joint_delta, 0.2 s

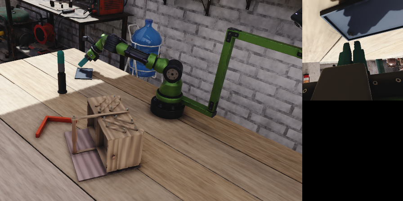R joints 60 76 -69 77 89 84 64, 33 -631 39, 40 -51 -76, 80 61 0, 8. Camera 1016 626 708, -71 -51 -49, -63 77 12

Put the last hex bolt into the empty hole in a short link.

R497516491501516507495501
